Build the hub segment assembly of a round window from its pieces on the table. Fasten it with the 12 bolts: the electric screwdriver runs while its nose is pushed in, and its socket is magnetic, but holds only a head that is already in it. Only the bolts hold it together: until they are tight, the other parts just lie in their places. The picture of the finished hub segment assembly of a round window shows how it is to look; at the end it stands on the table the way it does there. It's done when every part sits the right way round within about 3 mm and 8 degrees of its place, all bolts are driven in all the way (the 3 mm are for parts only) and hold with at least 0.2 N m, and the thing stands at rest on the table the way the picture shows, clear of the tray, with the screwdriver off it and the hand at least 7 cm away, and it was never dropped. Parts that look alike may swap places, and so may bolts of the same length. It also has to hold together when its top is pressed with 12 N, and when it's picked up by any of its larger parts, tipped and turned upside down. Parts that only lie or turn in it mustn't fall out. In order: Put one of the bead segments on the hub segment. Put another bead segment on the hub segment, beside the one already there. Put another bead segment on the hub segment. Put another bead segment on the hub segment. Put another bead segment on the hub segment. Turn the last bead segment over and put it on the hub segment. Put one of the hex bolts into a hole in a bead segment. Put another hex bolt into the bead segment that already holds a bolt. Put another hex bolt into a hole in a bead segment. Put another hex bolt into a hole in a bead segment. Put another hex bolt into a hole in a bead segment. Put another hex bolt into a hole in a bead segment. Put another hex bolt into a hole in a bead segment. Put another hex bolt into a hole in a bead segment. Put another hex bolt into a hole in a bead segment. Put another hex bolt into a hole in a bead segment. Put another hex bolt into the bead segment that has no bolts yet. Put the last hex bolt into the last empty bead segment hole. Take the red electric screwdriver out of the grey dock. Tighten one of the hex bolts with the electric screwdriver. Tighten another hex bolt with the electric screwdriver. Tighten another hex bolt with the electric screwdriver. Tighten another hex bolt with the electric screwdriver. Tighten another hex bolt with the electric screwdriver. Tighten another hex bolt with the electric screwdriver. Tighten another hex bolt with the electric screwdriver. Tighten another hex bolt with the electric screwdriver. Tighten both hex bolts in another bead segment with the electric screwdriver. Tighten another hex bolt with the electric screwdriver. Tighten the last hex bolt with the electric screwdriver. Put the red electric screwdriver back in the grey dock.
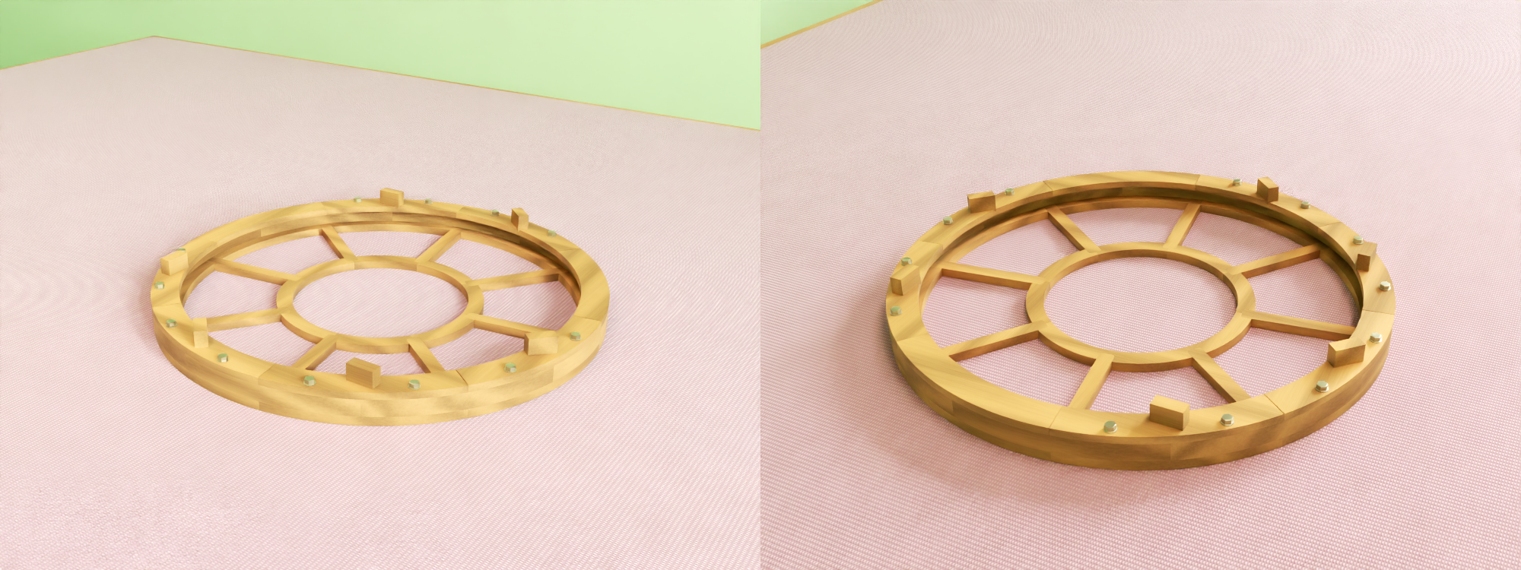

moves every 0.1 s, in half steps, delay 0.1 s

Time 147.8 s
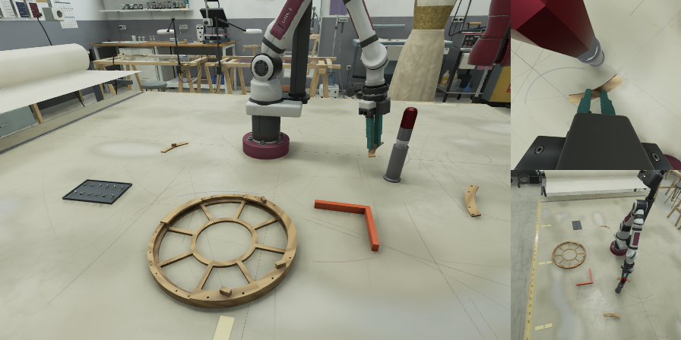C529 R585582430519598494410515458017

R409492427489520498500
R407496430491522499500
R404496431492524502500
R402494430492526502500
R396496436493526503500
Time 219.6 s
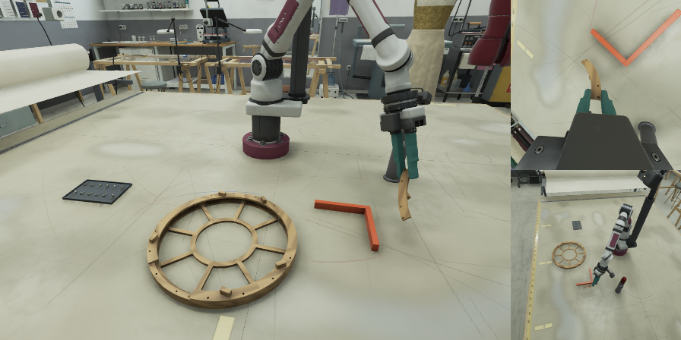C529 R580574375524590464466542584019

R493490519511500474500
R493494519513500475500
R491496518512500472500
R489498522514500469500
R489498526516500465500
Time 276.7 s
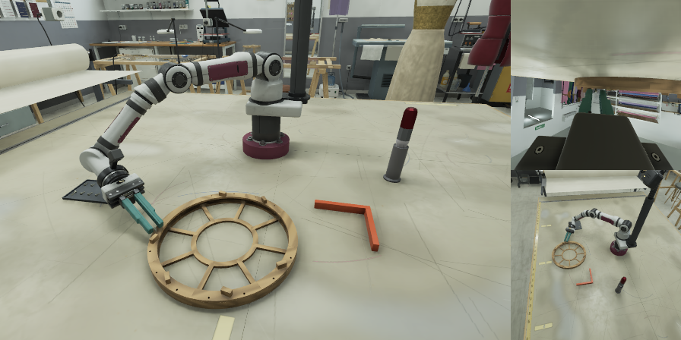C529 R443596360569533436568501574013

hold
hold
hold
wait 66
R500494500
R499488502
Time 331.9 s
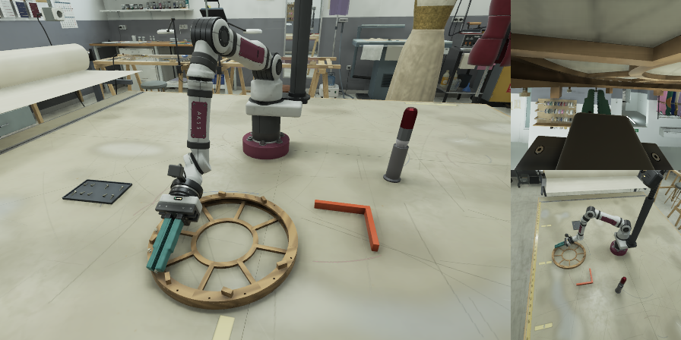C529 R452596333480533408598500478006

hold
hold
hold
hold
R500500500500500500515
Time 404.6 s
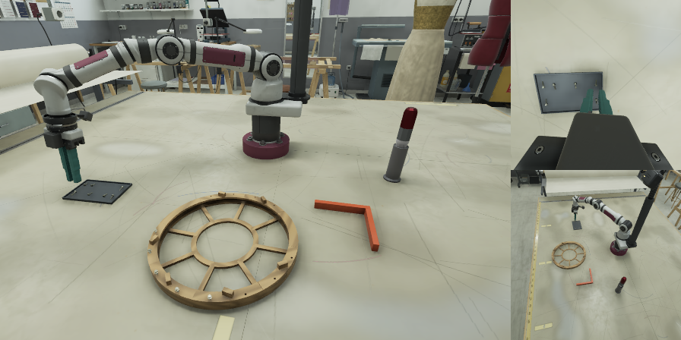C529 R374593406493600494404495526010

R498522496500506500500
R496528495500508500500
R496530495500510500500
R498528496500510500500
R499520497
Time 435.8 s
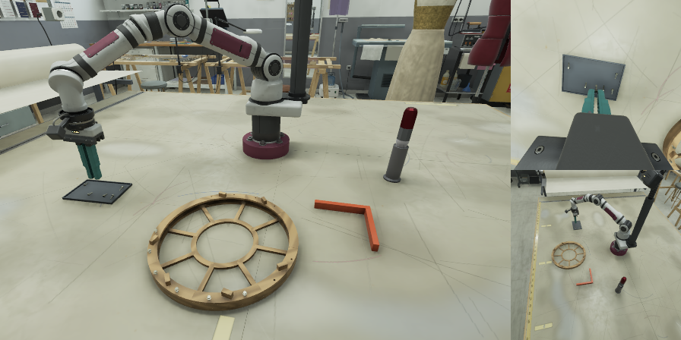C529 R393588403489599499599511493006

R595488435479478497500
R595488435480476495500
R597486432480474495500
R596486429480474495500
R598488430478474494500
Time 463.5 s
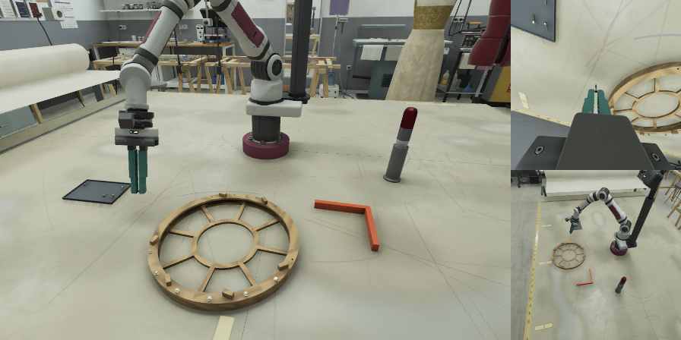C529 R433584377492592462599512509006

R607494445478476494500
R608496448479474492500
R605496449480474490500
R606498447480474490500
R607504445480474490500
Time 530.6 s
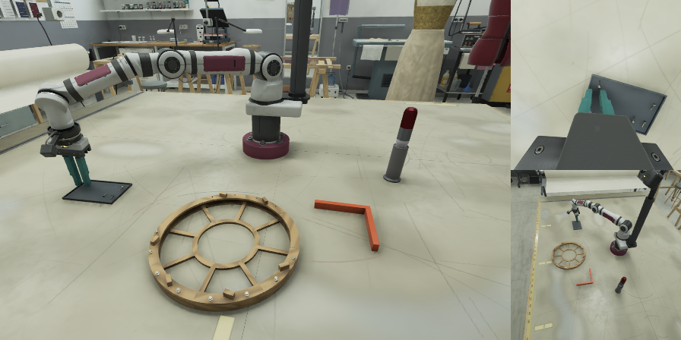C529 R374599414487599507599513503014

R537448527482494491500
R545450534477494488500
R548456533475494487500
R542468527479494488500
R533480519485496491500
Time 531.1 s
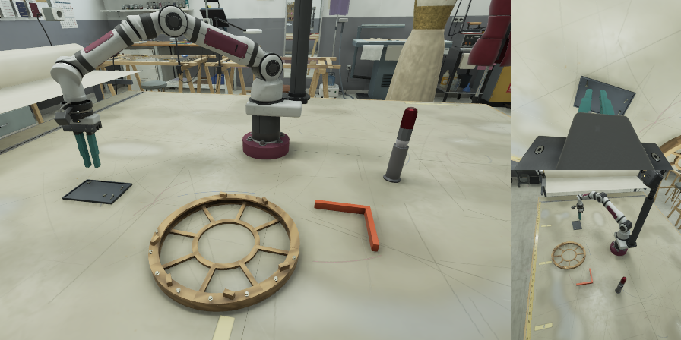C529 R383587421493599491600507506014

R520490510492498493500
R510496503498498496500
hold
hold
hold
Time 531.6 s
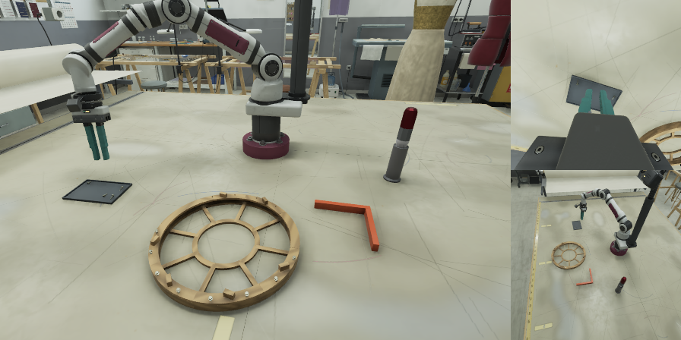C529 R387584423498599484600504508014

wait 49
R495500497502502501500
R488502493506504501500
R480508486512506503500
R472514481518508506500
R463522476521510508500
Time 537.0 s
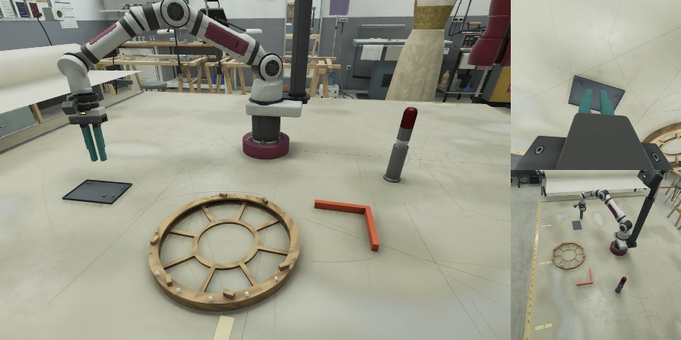C529 R385585422497599488600504506014

R457528474524512507500
R462530477521512508500
R472528481515508506500
R482522487509504505500
R491516492505502503500
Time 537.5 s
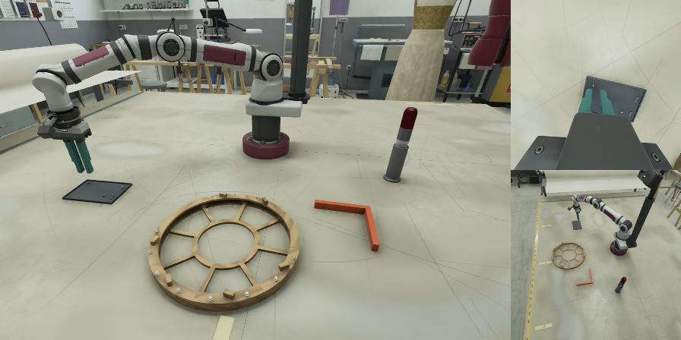C529 R376592416492599507600508498014

R496510495
hold
hold
hold
hold
hold
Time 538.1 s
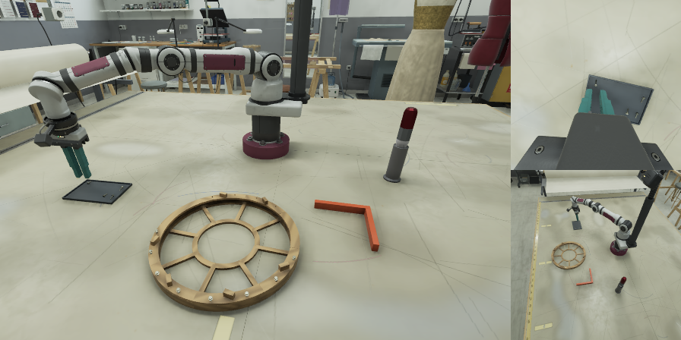C529 R376593415491599509600510497014

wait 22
R500502500
R502506501
R501514503
R501520503500498500500
R498526503
R498530503500496500500
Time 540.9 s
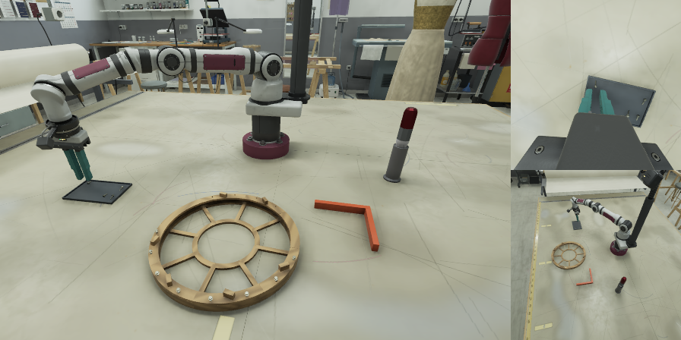C529 R376596415491599509600509498014

R497526505
R498518503
R499508502
R498504499
hold
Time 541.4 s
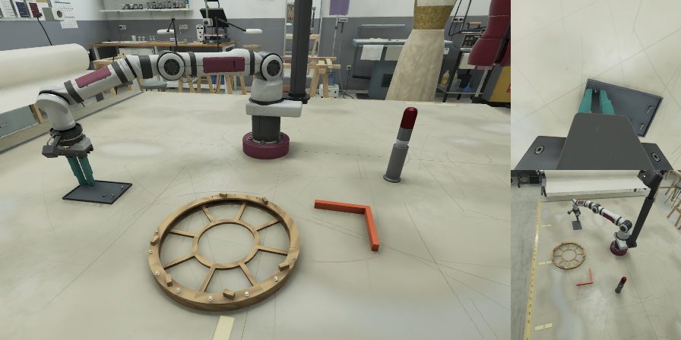C529 R375601416491599508600509500014

R498504499499500502486
hold
hold
hold
hold
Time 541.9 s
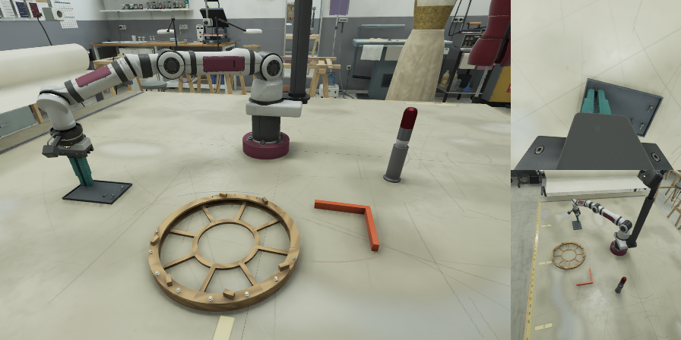C529 R375601416490599508600510499006

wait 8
R499498502
R499490502
R502472501501498498500
R507456497504494498500
R520452491505486496500
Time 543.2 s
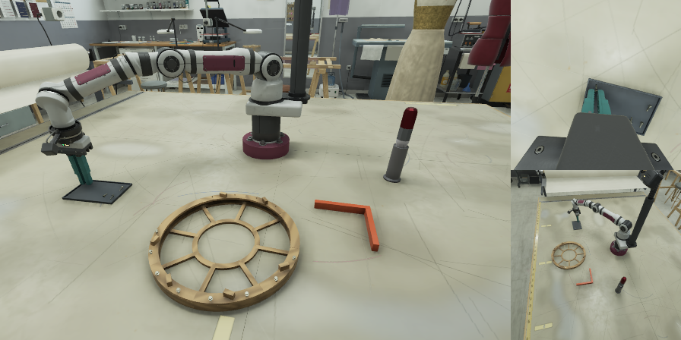C529 R375599416490599508600510500006

R534456483508474491500
R549466476513460487500
R562474470516446481500
R573484464518438478500
R578490463519436476500
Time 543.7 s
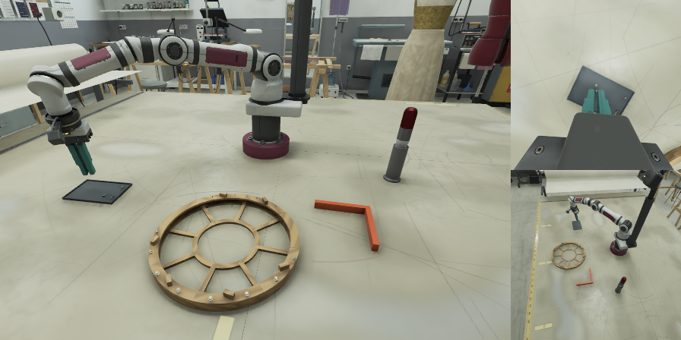C529 R384588411495599514596501528006

R583490463519434476500
R583488466517434475500
R582486468518436474500
R580488471518436474500
R579488473516434473500
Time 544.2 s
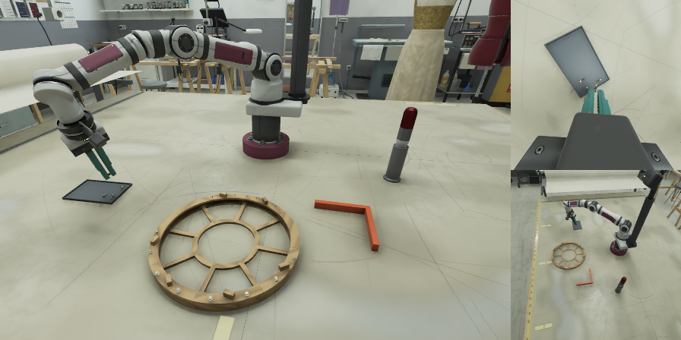C529 R405585400502595531558474577006

R580490475516434473500
R583490478516436473500
R585490479516436473500
R583490478516434473500
R581494478516434473500
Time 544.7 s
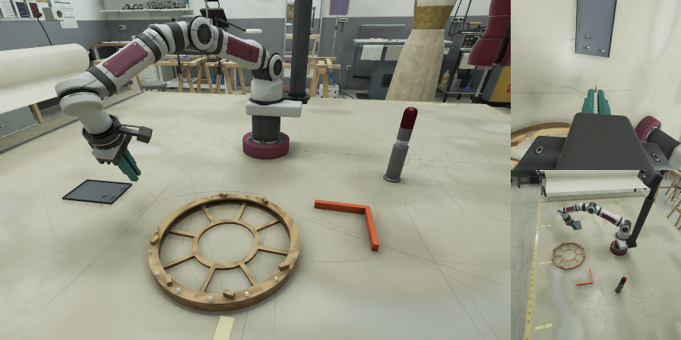C529 R426583393501589545500455589006

R582498479516434473500
R583500478516436473500
R583500478517436475500
R580500480517436475500
R578502486517436475500
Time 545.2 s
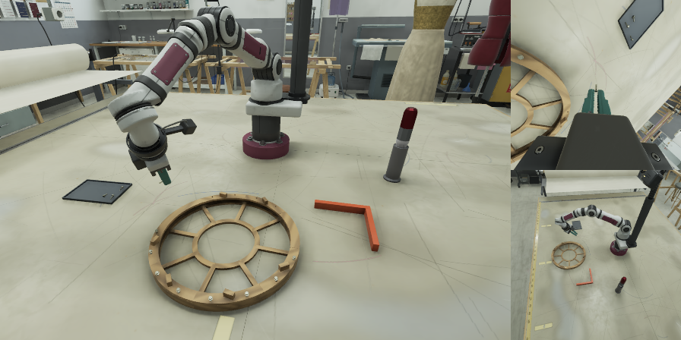C529 R445582387492583555447450569006

R576504490517436475500
R575502491519436476500
R578502491519434476500
R576504490520434479500
R575508487520436479500
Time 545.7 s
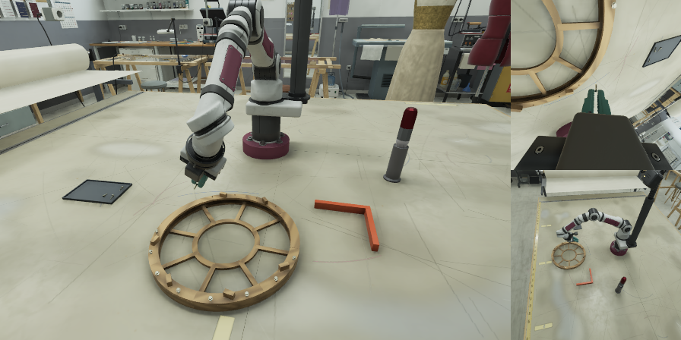C529 R468583383473577558410459512006

R574508489521436480500
R573508495521436480500
R570506495522436483500
R570508495524436484500
R571510494524436487500
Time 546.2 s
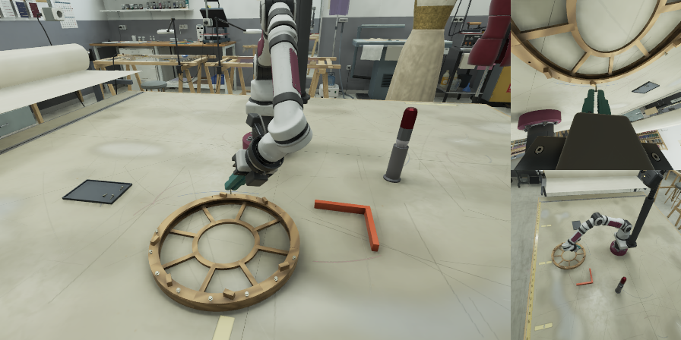C529 R485585381454573551413475458006

R570512495524436487500
R565514497523438488500
R559516498523442488500
R549518499521454492500
R538518499515466495500
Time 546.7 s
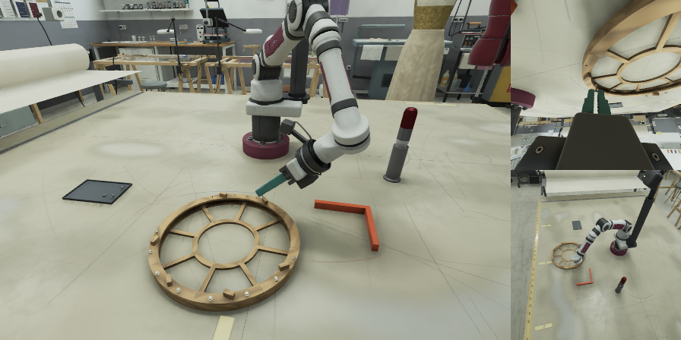C529 R503588381437569535448497414006

R524518498508480498500
R513514498504492498500
R504508500501498498500
hold
hold
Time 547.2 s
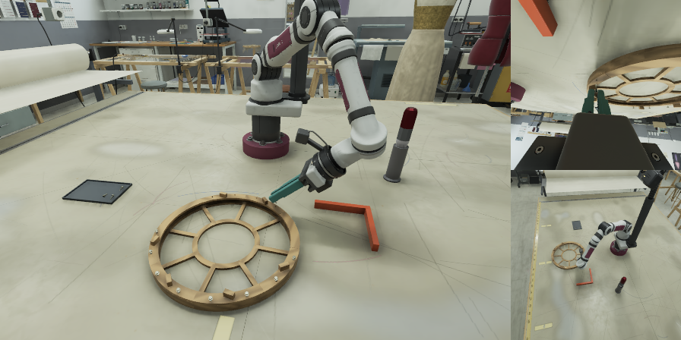C529 R509592381433568530464505407006

hold
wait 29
R500502500496502502500
R500508500488506504500
R500512500485508505500
R500510500
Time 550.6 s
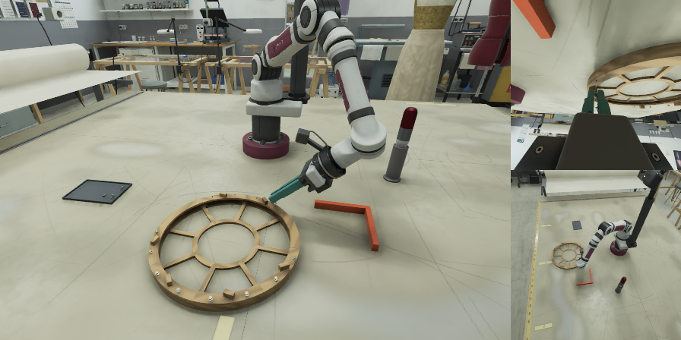C529 R509593381432568528462501407006

R500508500
R500508500
R500506500499500502500
R500506500502500504500
R500506500506500510500
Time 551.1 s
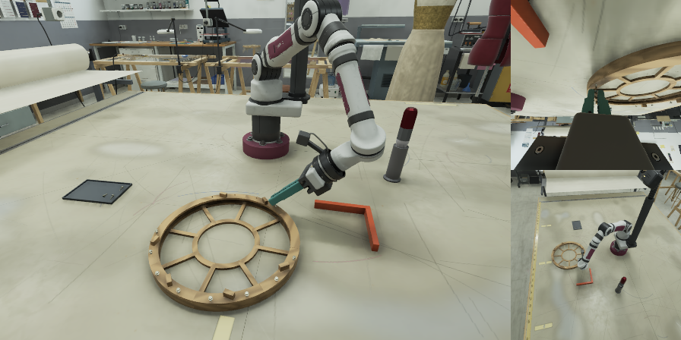C529 R509595381431567527460496408006

R501506498509500520500
R502504497510498527500
R504502498511498532500
R505502499511498532500
R507502497510500529500
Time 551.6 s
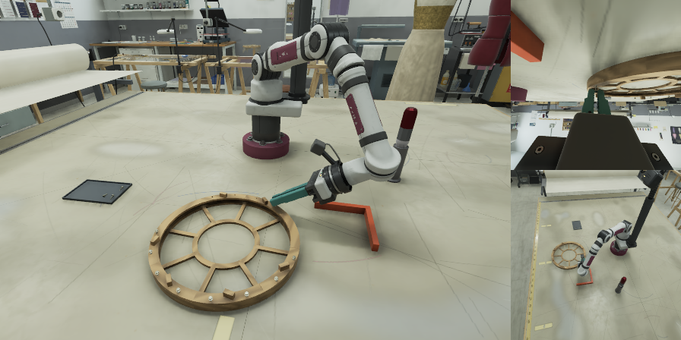C529 R510595381420551533460496408006

R504502498508500521500
R503502499505500515500
R502500501
hold
hold
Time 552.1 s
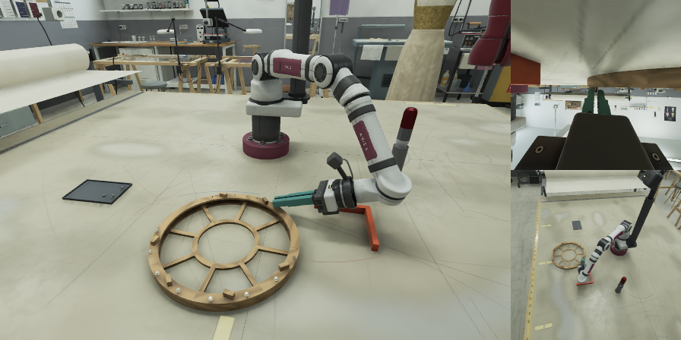C529 R511596381413534535461495408006

hold
hold
hold
hold
hold
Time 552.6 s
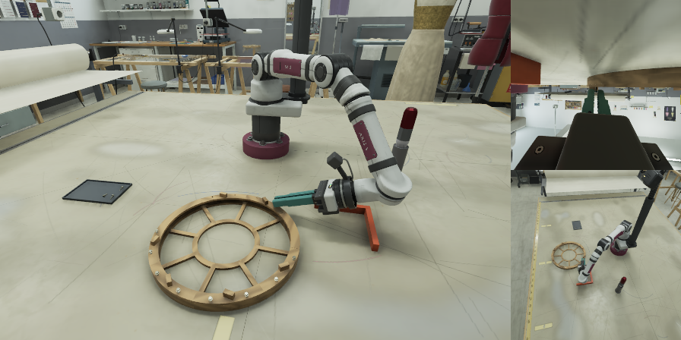C529 R511596381413534535461495408006

hold
hold
hold
hold
hold
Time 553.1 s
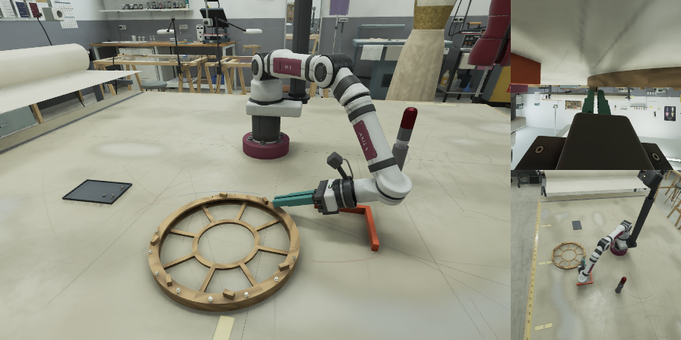C529 R511596381413534535461495408006

hold
hold
hold
hold
hold
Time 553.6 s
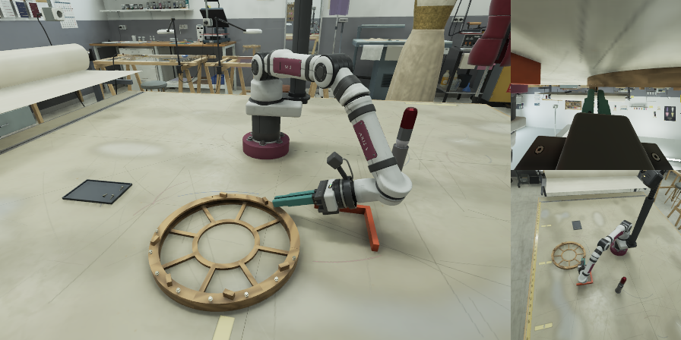C529 R511596381413534535461495408006

hold
hold
hold
hold
hold
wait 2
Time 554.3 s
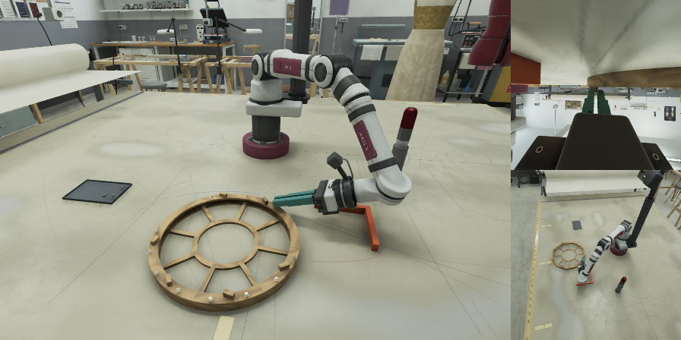C529 R511596381413534535461495408006

hold
hold
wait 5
R500500500502500501514
R500500500502500501508
hold
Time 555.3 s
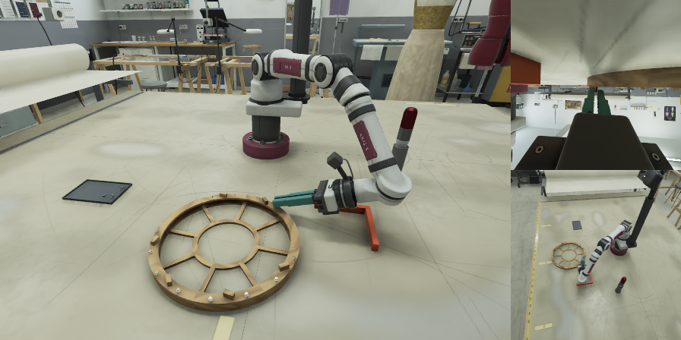C529 R511596381413534535461496408006

hold
hold
hold
hold
hold
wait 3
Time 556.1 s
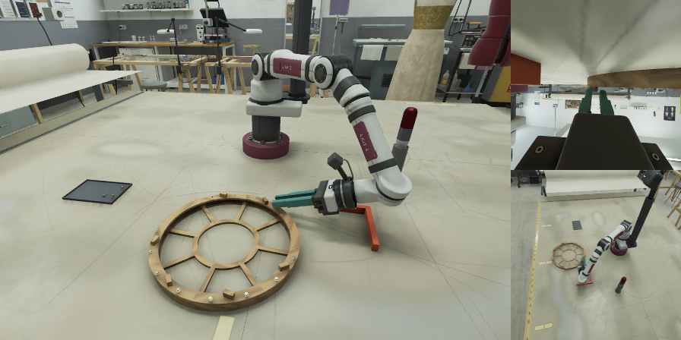C529 R511596381413533535461496408014

hold
hold
hold
hold
hold
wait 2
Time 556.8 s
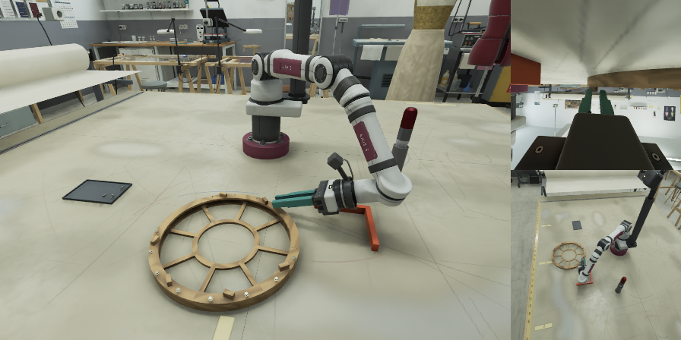C529 R511596381413533535461496408014

hold
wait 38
R500496500
R500490500
R495482501498502499500
R481474505496506495500
